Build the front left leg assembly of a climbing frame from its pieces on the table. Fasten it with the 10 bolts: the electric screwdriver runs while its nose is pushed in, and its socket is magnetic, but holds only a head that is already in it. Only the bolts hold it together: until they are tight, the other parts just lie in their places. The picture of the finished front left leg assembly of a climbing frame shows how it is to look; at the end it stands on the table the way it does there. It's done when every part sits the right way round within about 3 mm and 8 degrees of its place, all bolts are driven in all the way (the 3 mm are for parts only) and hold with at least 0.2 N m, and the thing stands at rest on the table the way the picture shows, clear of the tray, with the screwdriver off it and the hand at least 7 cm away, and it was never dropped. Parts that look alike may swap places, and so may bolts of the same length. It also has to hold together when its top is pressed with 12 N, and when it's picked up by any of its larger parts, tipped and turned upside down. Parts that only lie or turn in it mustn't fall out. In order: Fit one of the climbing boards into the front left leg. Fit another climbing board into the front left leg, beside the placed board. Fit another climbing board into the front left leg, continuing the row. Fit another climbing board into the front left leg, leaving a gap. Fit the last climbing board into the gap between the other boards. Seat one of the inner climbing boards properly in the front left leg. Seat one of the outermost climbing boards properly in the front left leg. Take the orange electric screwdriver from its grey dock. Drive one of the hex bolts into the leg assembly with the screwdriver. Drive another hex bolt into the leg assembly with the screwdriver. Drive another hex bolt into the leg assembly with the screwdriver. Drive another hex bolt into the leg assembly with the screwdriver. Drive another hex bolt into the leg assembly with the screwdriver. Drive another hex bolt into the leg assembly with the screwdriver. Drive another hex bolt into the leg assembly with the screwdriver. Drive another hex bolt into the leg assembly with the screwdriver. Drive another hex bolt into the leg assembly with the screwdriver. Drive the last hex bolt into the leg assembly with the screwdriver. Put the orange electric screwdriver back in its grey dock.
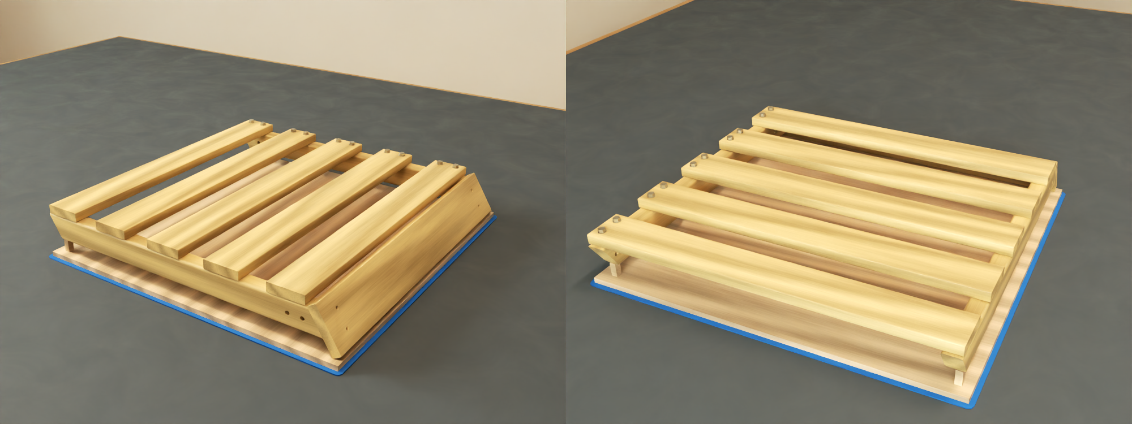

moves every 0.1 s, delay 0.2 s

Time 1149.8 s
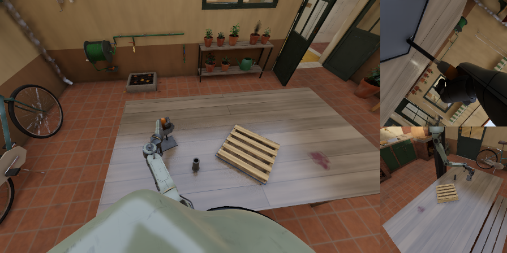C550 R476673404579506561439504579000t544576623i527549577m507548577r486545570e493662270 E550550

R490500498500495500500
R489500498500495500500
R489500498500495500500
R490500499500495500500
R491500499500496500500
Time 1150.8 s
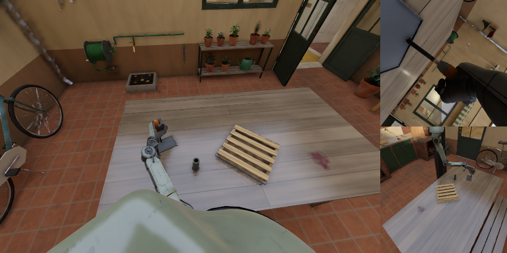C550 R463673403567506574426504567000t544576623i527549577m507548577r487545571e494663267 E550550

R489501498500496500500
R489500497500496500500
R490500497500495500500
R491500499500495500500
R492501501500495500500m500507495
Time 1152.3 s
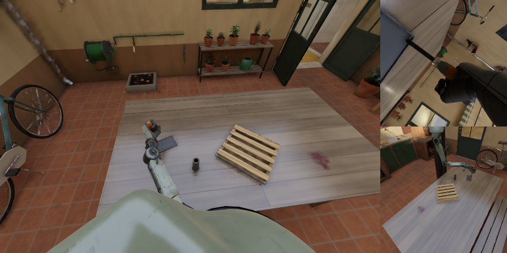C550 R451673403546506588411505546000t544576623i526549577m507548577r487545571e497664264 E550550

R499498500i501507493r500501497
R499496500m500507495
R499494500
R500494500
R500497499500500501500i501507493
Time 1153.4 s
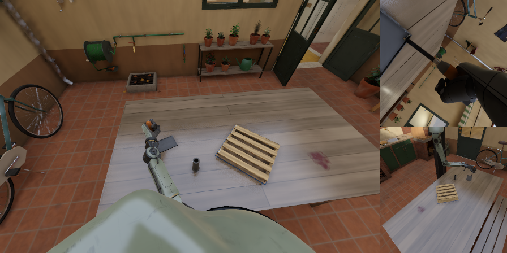C550 R451671403546505589411504546000t544576623i527549577m507548577r487545571e497664264 E550550

hold
hold
hold
hold
Rm500507495
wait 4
Rr501501498
hold
hold
hold
Rr500501498
hold
Rm501507496r499501498
hold
R502500500499501501500
R505501500498503503500r500502498
R511503501497506507500
R517506501495510511500m499507496
R524509500493514514500
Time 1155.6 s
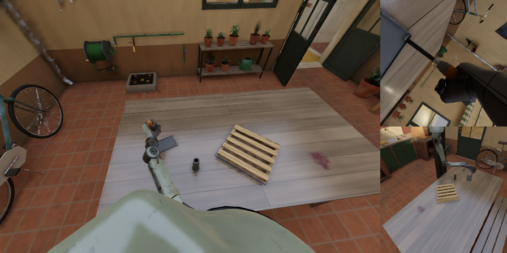C550 R454672403549510586413501550000t544576623i527549577m508548577r487545571e497664264 E550550

R529511498491517518500
R531513496491520520500
R530515493491521521500
R528518490490520521500
R526520487490520521500
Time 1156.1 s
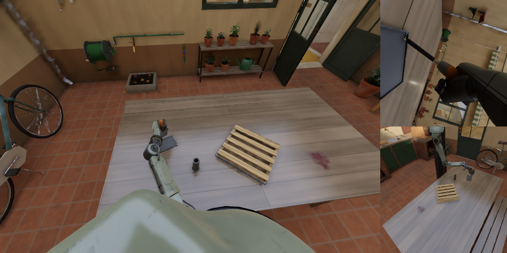C550 R470680401566540564436485576000t544576623i527549577m507548577r487545571e496663266 E550550

R523521485490521521500i501508494
R520522483490521520500
R517523481490520520500
R513523479491519520500m500507495
R510521480492517518500i501507493
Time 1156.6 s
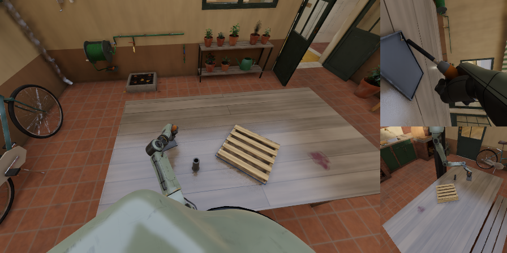C550 R482693392563571532472482594000t544576623i527550578m507549578r487545571e497663268 E550550

R506518484493514514500
R503515489495510509500r499501497
R501510495497505505500
R500506498
R500502500
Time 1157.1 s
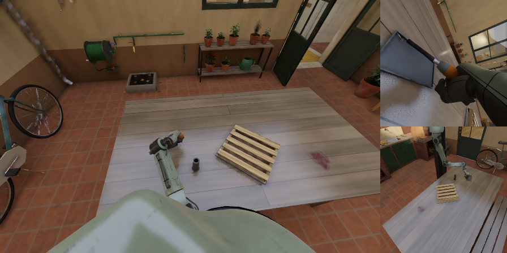C550 R485705383547588508501490600000t544576623i527549578m507548577r486545571e498663268 E550550

hold
R500499500
Rr500502498
R500500499501500501500
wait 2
Rr501502497
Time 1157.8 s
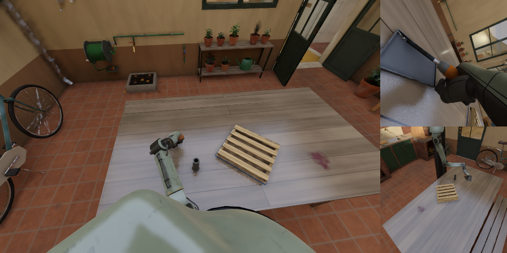C550 R485706383546588508502490599000t544576623i527549578m507548577r486545571e499663268 E550550

hold
hold
hold
hold
hold
Rr499501497
hold
Ri501507493
Rr500502498
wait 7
Ri500507492
hold
hold
hold
hold
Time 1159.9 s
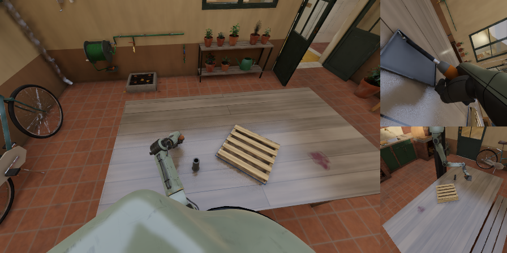C550 R485706383546588508501490599000t544576623i527549577m507548577r487545571e499663268 E550550

hold
hold
Ri501507493
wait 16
R499499500
R498500500
R497501500
R496502501
R496502501i501507493
R497502501
R498501500r499501497
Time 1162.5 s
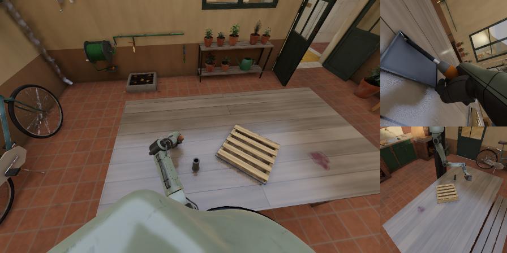C550 R484707383546588508501490599000t544576623i527549577m507548577r487545571e498663269 E550550

R498501500
R498500499
R498500499498501500500
R498499498495503500500
R497499495491505501500r500502497
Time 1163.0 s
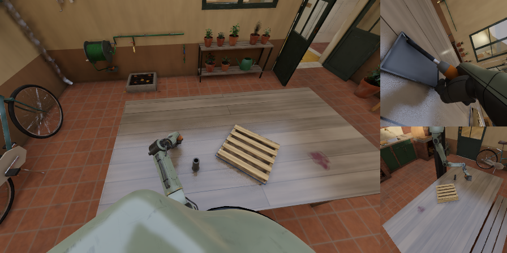C550 R483708383546589507502491600000t544576623i527549577m507548577r486545570e497663270 E550550

R497499494487508501500
R496498493485509501500r501502498
R496497492484509502500
R496497493484509502500
R496497493484509501500
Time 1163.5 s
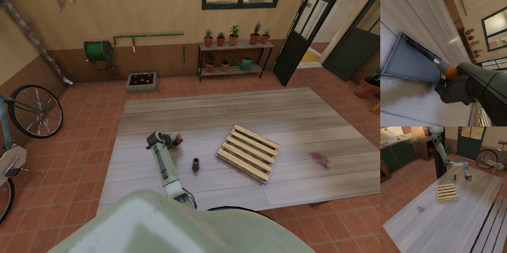C550 R482708379543589484514511598000t544576623i527549577m507548577r487545571e494659277 E550550

R495496493484509501500
R495496492485508501500
R495496493485508501500
R495495495487506501500
R496495497491504500500
